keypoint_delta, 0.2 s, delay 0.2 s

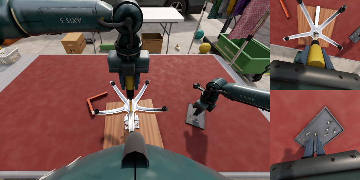R 345 560 348, 0 100 0, 83 0 55, 9. L -17 285 286, 0 100 -1, 100 0 -1, 34. Base. Head 0 47. Camera 600, 0 73 68, 100 0 0

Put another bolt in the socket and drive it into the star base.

R500499500496501497504501502 L499502500465500500534500500 B500500500 E500500
